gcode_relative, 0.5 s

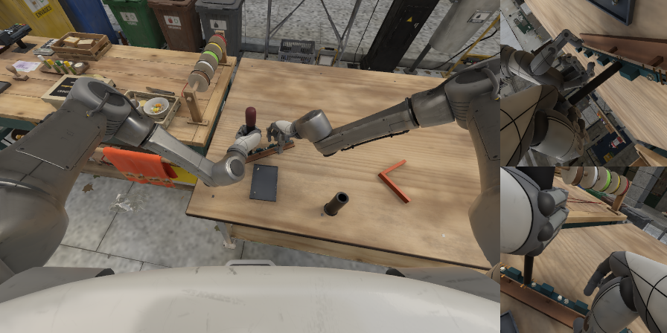R 620 -89 38, -10 24 -97, 92 39 0, 21, tips 15 25 122, 17 77 123, 6 47 80, -11 43 72. L 645 30 130, 94 34 -8, -33 94 12, 0, tips 23 -68 113, 22 -45 68, 6 -43 69, -11 -41 63. Base. Head 0 58. Camera 124 -1 679, 53 0 -85, 0 -100 0

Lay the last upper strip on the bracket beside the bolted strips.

T1 G91 G1 X0.0 Y0.0 Z0.0 A0.0 B0.0 C0.0 S20.8
T2 G91 G1 X0.4 Y0.0 Z4.1
T2 M100 (index) -0.5 -0.9 0.1
